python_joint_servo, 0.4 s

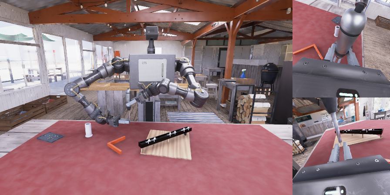R joints 35 64 -119 113 39 33 -146, 282 -198 88, 34 94 1, 94 -34 0, 14. L joints 58 5 -80 123 -45 -32 -100, 286 -191 222, -8 -87 -49, -100 9 0, 35. Torso joints 746. Base. Camera 1359 -188 527, -96 11 -24, 11 99 0
right.servo_j([0.618, 1.119, -2.074, 1.977, 0.686, 0.582, -2.540])
right.gripper.move(0.014)
left.servo_j([1.011, 0.093, -1.390, 2.145, -0.788, -0.551, -1.747])
left.gripper.move(0.035)
torso.move(0.746)
base.move(0.000, 0.000, 0.000)

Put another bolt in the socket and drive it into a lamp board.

right.servo_j([0.604, 1.155, -2.075, 1.959, 0.696, 0.634, -2.529])
right.gripper.move(0.012)
left.servo_j([1.046, 0.083, -1.378, 2.164, -0.811, -0.550, -1.690])
left.gripper.move(0.000)
